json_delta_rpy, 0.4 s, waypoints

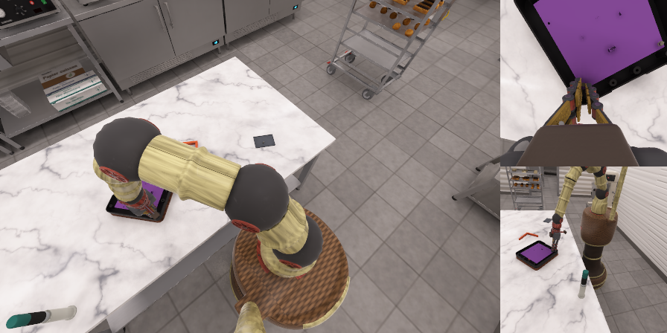R 528 317 61, 14 6 -99, 27 -96 -2, 8. Base. Camera 30 155 1004, 38 -30 -87, -62 -78 1

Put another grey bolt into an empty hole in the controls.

{"arm": {"position": {"x": 0.0, "y": -0.9, "z": 0.0}, "rotation": {"roll": -0.3, "pitch": 0.2, "yaw": 0.0}, "grip": 0.17}, "base": {"forward": 0.3, "left": -0.6, "turn_left": 0.0}}
